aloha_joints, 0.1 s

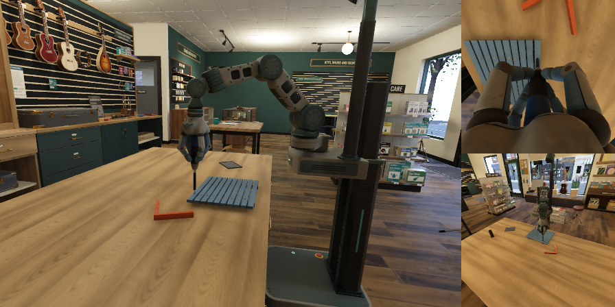R joints -66 44 38 77 0 64 69, 560 331 177, 1 0 -100, 69 -73 1, 24, tips 0 -23 155, 22 0 156, 0 21 155, -22 0 156. Torso joints 593. Base. Camera 289 1224 398, 14 -97 -21, -99 -15 4
[-1.153, 0.761, 0.671, 1.336, 0.002, 1.125, 1.201, 0.15, 0.000, -0.023, 0.155, 0.022, 0.000, 0.156, 0.000, 0.021, 0.155, -0.022, 0.000, 0.156, 0.593, 0.000, 0.000, 0.000]

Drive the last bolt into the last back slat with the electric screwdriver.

[-1.153, 0.758, 0.672, 1.334, 0.002, 1.126, 1.202, 0.06, 0.001, -0.010, 0.149, -0.007, 0.002, 0.138, 0.003, -0.005, 0.140, 0.005, 0.002, 0.140, 0.593, 0.000, 0.000, 0.000]
